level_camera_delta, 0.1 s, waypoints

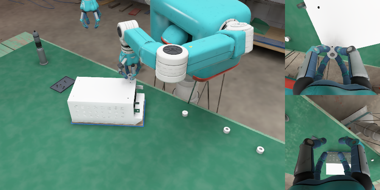R -249 579 1191, 0 100 0, 71 0 -71, 46, tips 0 -29 123, 29 0 123, 0 30 123, -29 0 123. L -54 677 901, 0 100 0, -90 0 -43, 21, tips 0 16 122, 17 0 122, 0 -18 122, -17 0 122. Base. Camera 848, 0 66 75, 100 0 0

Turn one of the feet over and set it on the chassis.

R500500500499500500499t500500500i499500500m500499500r501500500 L500500500500500500485t500493497i492502496m499511495r511502495 B500500500
